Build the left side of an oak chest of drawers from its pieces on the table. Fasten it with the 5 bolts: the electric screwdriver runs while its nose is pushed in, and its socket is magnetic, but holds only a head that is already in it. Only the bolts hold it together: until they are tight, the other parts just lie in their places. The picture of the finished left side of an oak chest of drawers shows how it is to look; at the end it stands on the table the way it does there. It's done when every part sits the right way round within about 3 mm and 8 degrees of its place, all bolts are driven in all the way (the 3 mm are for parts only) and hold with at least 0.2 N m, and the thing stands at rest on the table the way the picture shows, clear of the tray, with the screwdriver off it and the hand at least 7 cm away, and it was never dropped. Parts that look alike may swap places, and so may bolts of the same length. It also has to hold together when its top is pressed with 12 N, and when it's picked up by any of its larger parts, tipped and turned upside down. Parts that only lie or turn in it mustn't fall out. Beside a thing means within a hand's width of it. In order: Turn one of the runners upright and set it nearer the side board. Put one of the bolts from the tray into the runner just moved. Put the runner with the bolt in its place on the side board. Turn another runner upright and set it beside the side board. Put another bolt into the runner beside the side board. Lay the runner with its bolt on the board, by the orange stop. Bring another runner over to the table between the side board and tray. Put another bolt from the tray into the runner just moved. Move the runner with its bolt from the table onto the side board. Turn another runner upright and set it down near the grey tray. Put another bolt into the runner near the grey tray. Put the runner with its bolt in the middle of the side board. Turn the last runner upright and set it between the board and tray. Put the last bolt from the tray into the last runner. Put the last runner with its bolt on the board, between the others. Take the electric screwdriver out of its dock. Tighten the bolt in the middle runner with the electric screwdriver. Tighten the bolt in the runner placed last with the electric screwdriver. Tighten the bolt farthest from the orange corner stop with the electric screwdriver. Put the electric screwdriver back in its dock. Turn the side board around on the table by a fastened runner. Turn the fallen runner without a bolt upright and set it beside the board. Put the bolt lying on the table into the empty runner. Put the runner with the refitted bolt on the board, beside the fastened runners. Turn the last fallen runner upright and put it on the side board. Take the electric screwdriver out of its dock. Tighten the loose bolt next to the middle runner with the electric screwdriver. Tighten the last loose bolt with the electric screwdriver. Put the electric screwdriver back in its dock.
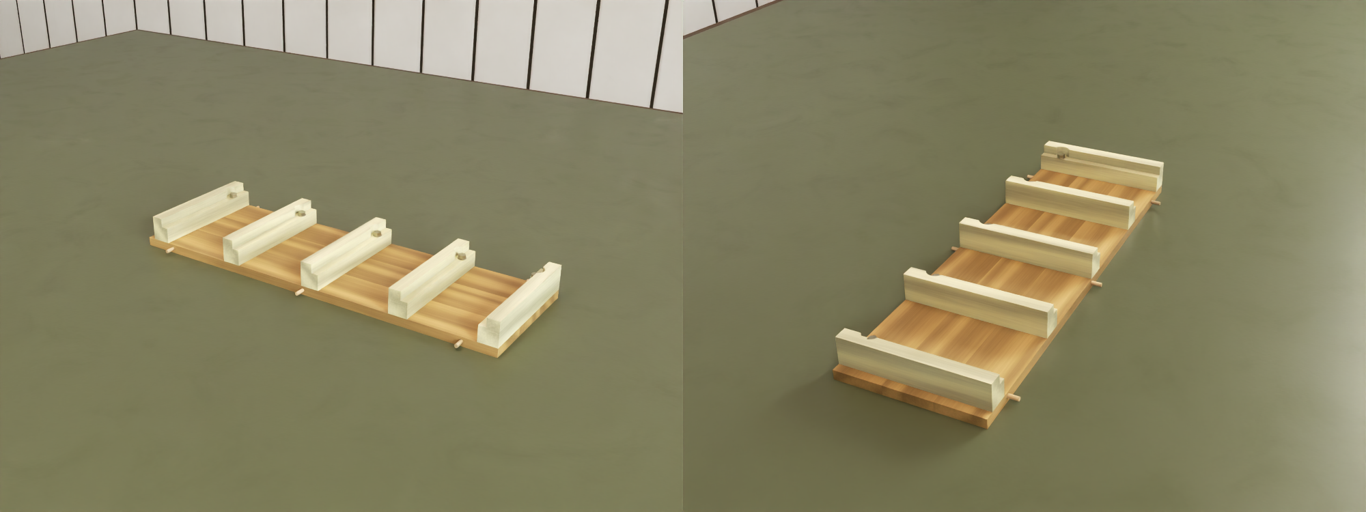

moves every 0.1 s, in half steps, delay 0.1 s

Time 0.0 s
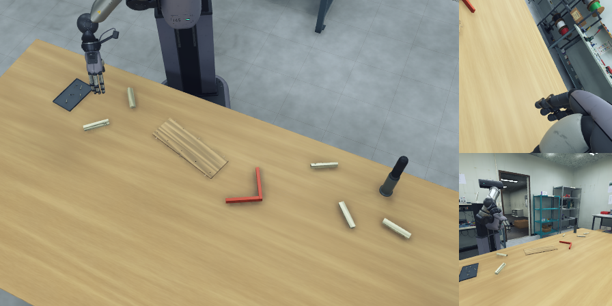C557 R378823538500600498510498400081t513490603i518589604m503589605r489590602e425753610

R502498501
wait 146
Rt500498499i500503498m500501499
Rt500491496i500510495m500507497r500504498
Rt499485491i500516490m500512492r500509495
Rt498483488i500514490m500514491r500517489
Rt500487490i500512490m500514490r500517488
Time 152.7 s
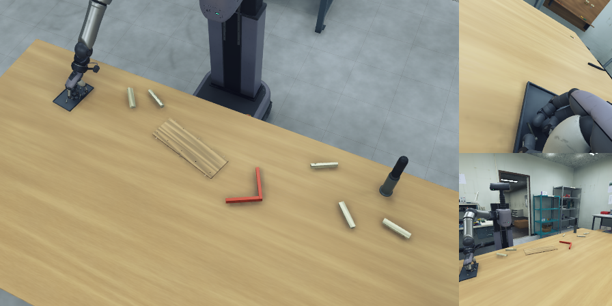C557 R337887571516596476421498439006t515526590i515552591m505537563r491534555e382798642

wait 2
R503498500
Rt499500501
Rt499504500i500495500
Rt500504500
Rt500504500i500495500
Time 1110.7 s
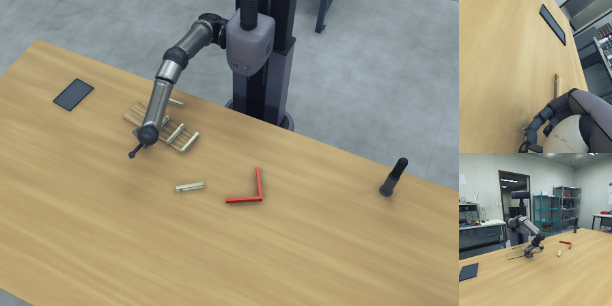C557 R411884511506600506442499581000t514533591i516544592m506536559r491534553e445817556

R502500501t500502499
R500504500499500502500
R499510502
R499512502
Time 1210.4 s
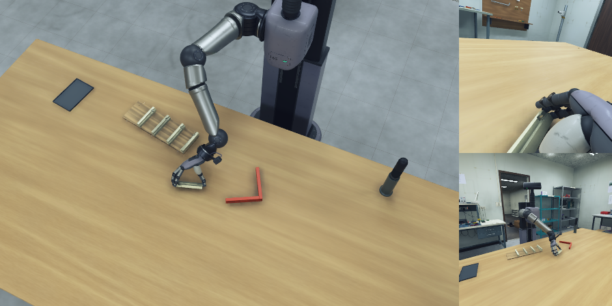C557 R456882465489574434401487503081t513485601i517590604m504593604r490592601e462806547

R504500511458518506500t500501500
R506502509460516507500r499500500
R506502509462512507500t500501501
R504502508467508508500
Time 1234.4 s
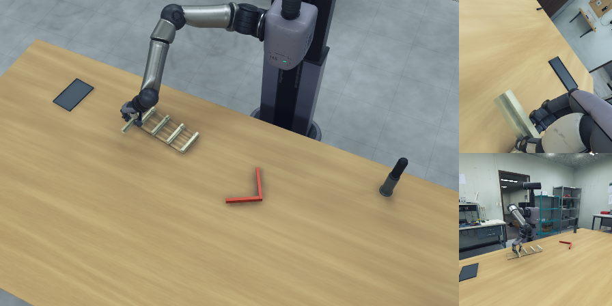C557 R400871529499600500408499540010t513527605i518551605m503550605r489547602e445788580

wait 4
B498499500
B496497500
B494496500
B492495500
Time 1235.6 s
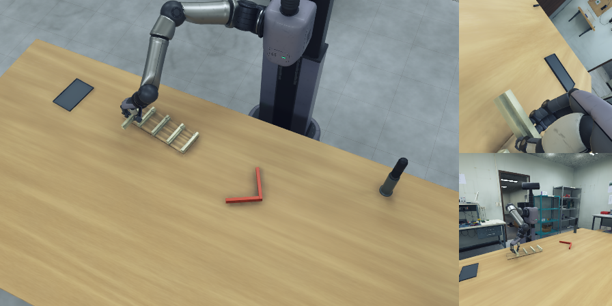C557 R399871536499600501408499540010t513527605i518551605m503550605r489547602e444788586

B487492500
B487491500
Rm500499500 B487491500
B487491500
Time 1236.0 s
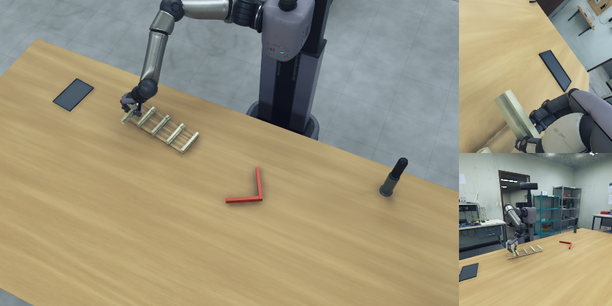C557 R398871542499600500408499540010t513527605i518551605m503550605r489547602e443788593

B487492500
B488492499
Rm500498499 B489493499
B490493500
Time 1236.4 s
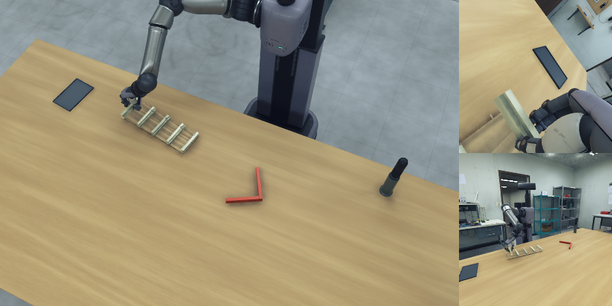C557 R397871549499600500408499540010t513528605i518551605m503550605r489547602e442788600

B492494500
B493495500
B494496500
B496498500
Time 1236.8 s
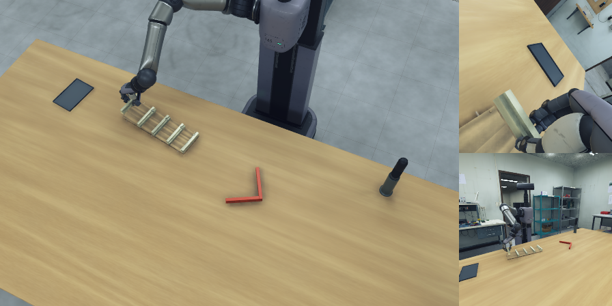C557 R396871553499600500408499540010t513527605i518551605m503550605r489547602e442788603

hold
hold
hold
hold
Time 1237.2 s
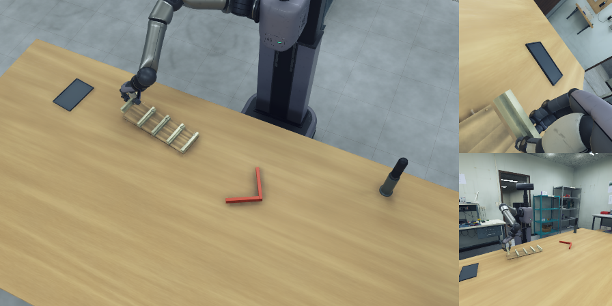C557 R396871554499600501408499540010t513527605i518551605m503550605r489547602e442788604

hold
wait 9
Rt500512496
hold
hold
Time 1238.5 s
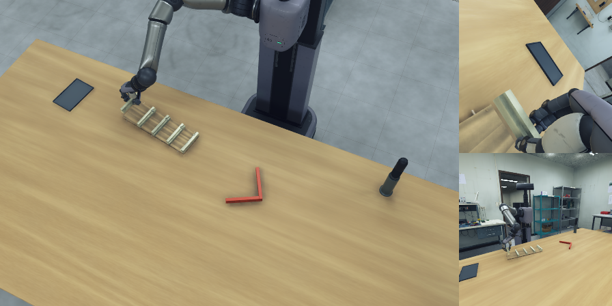C557 R396871554499600500408499540010t513527605i518551605m503550605r489547602e442788604

hold
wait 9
R502502501
R503512502
R503522502
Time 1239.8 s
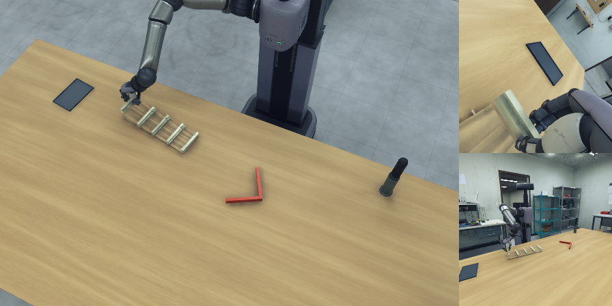C557 R396872554499600500408499540010t513527605i518551605m503550605r489547602e442789604

R503528502
R503530502
R504526501500500503500
R504518501
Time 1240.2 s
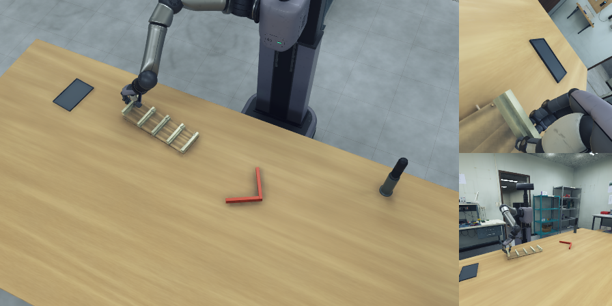C557 R396877554499600501408499540010t513527605i518551605m503550605r489547602e441791602

hold
hold
hold
hold
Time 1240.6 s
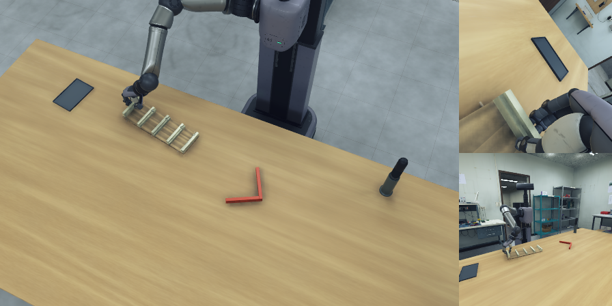C557 R396878554498600501408498540010t513527605i518551605m503550605r489547602e441791602

hold
hold
hold
hold
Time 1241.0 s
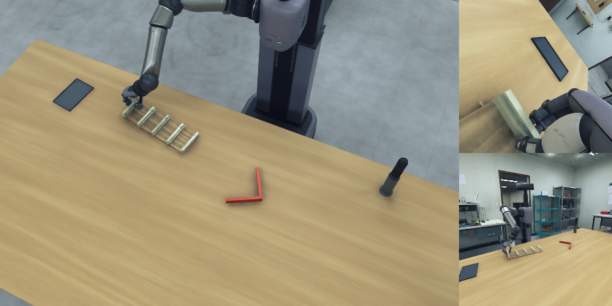C557 R396878554498600501408498540010t513527605i518551605m503550605r489547602e441791602

hold
hold
hold
hold
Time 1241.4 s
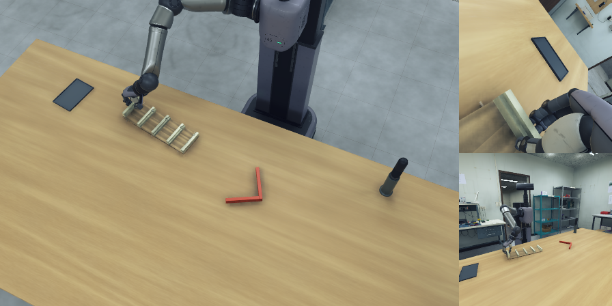C557 R396878554498600501408498540010t513527605i518551605m503550605r489547602e441791602

hold
hold
hold
hold
hold
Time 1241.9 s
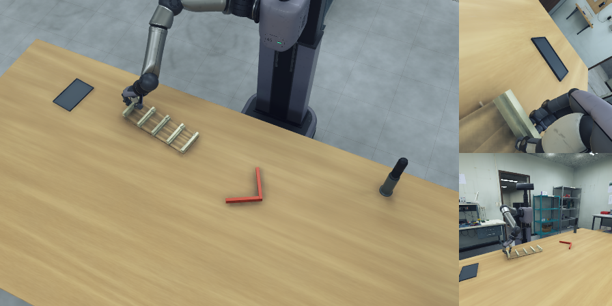C557 R396878554498600501408498540010t513527605i518551605m503550605r489547602e441791602

hold
R503500500
R503504500
R501506498
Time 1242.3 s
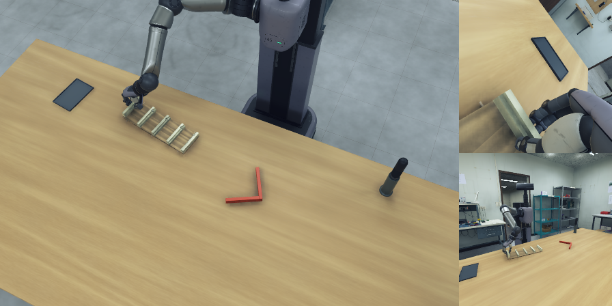C557 R396878554498600501408498540010t513527605i518551605m503550605r489547602e441792601

R500508500
R502508501
R502508501
R502508501
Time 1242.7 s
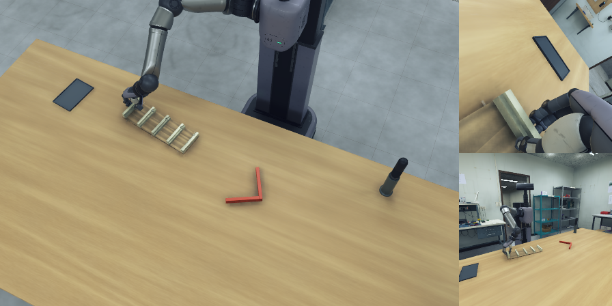C557 R396880554498600501408498540010t513527605i518551605m503550605r489547602e441792601

R502506501
hold
R502502501
hold
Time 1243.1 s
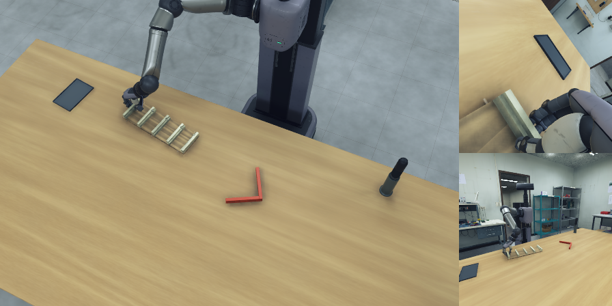C557 R396881554498600501408498540010t513527605i518551605m503550605r489547602e441793600

R500500503
hold
hold
R502500501
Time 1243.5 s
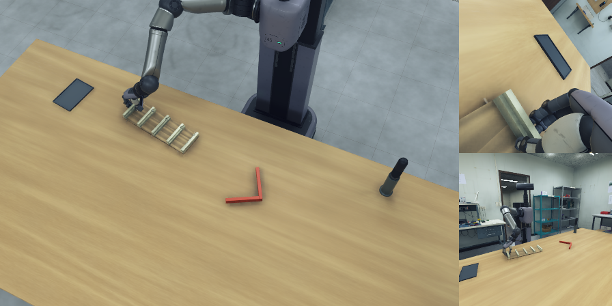C557 R396881554498600501408498540010t513527605i518551605m503550605r489546602e441793600

R503500500
R504500498
hold
R504500498
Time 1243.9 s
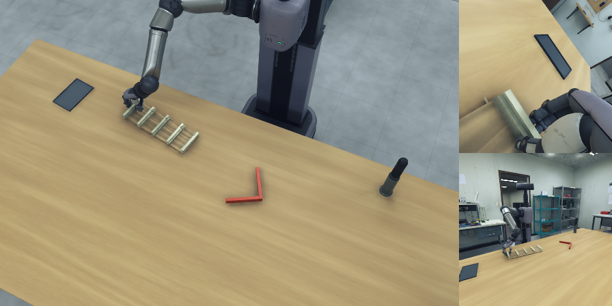C557 R396882554498600501408498540008t513529604i518550605m503549605r489546602e441793600

R503500500500498500500t500510497m500497499
hold
hold
hold
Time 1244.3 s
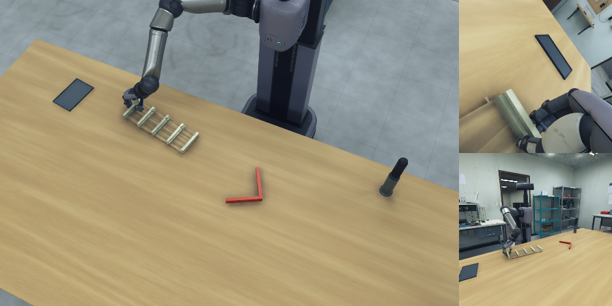C557 R396882554498600501408498539008t513529604i518550605m503549605r489546602e441793600

hold
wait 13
Rt500508498i500495499m500498499
Rt500503499i500498499m500499499r500499500
Rt500498500i500501500m500502500r500501500
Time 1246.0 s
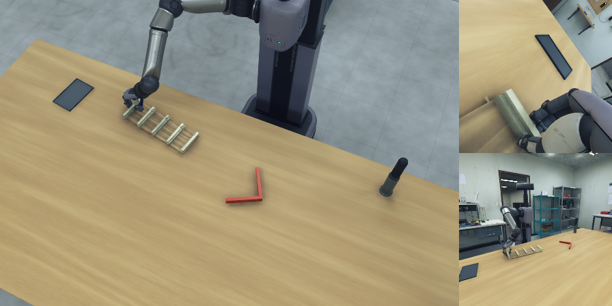C557 R397882554498600501408498539006t513530604i518549605m503548604r489545602e441793600

Rt500496500i500503500m500503500r500503500
Rt500496500i500504500m500505500r500505500
Rt500495500i500505500m500505500r500506500
Rt500490500i500508500m500509500r500511500
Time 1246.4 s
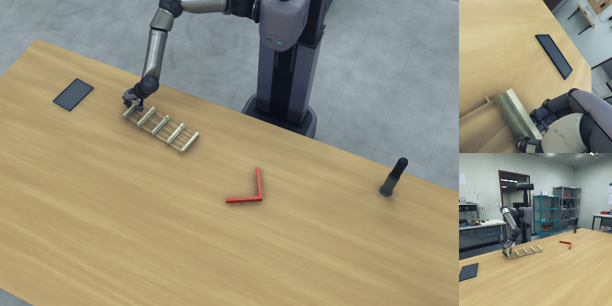C557 R397882554498600501408498539014t513526604i518553605m503553604r489550602e441793600

Rt500489501m500507501
Rt500490501r500508500
Rt500493500
hold
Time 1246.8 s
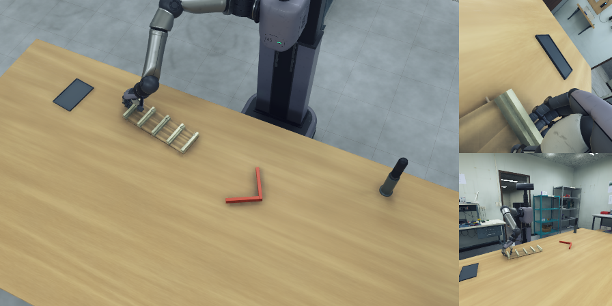C557 R396882554498600501408498539031t513516605i518560605m503560605r489560602e441793600

R502494501
R502490501t500502500
R502480501t500504500
R504474501
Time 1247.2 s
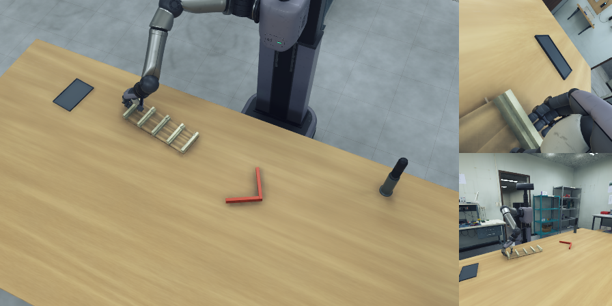C557 R396881554498600501408498539032t513516604i518560605m503560605r489561602e441793601

R504464501t500503500
R503460500
R502466501
hold
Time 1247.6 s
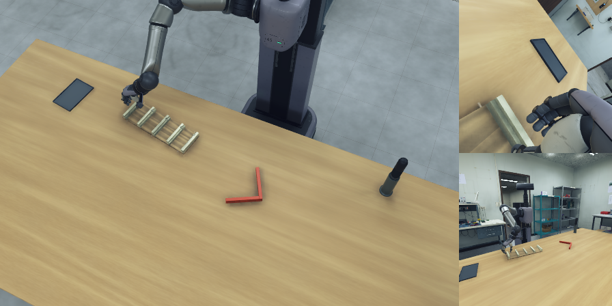C557 R397875554498600501408498539029t513518604i518560605m503560605r489561602e442790603

hold
hold
hold
hold
hold
hold
hold
hold
R503498500
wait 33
Rt500499500i500502501m500501500
Rt500493501i500509502m500505501r500502501
Rt499483502i500519502m500515502r500509502
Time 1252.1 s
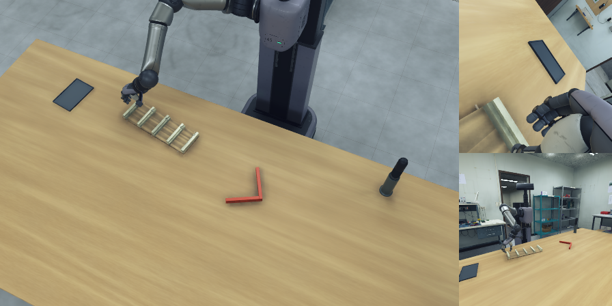C557 R397874554498600501408498539030t513518604i518561605m503560605r489561602e442789603

Rt500476500i500522500m500522501r500517501
Rt500478497i500519497m500522499r500524499
Ri500511497m500516498r501519499
Rr500513499
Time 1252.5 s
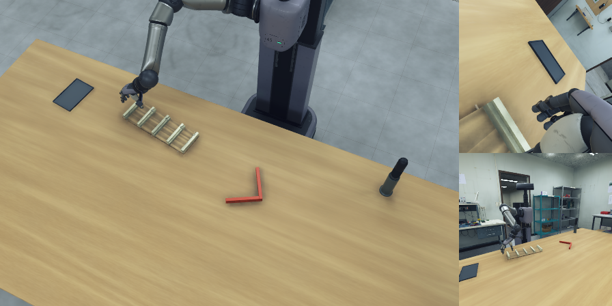C557 R397874554498600501408498539078t513494604i518585605m503584606r489582603e442789603

Rr500505499
Rt500499500
hold
hold
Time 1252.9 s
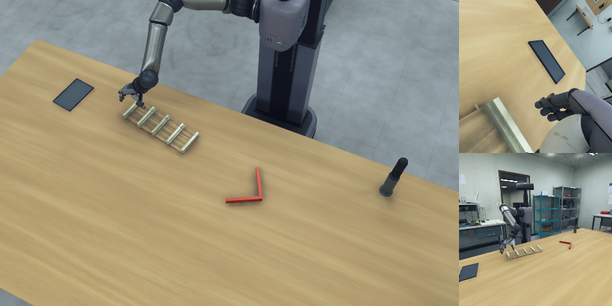C557 R397874554498600501408498539081t512489603i518589604m503589605r489590602e442789603

hold
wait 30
R503496500500498500500t500505501i500492501m500494500r500494500
R507492498503492500500t500512501m500488500r500488500
R515486494504482498500t500508501i500493501m500488500r500488500
